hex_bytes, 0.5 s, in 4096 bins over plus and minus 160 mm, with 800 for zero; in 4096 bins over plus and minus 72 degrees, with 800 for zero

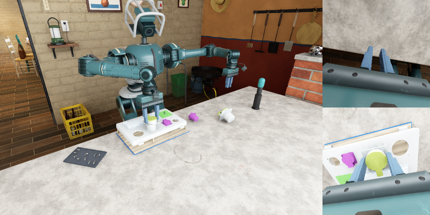R -49 417 752, 4 100 -7, -83 -1 -56, 49. L 457 419 1214, -2 100 -2, -82 -3 -57, 18. Base. Camera 530, 0 43 90, 100 1 0

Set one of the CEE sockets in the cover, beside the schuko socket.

8387FE87F7F4781801A57800800800800800800D62800800800
